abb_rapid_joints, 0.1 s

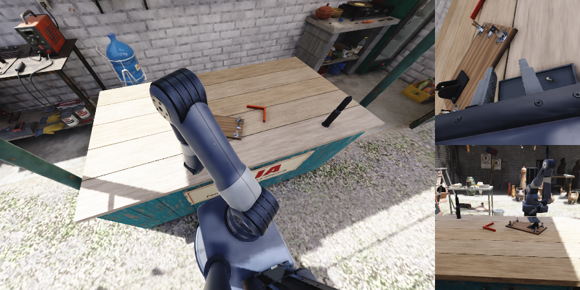R joints -30 50 122 -91 62 18, 413 -26 829, 51 -73 -45, -85 -34 -40, 36. Torso joints 455. Base. Camera 9 132 1469, 54 -18 -82, -31 -95 0
MoveAbsJ [-29.8,49.7,122.4,-90.9,62.0,17.5], vmax, fine, tool0;
g_MoveTo 36.1;
Set_torso [455.0];
Set_base [0.0,0.0,0.0];

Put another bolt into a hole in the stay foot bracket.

MoveAbsJ [-31.8,50.5,125.0,-94.3,62.5,14.8], vmax, fine, tool0;
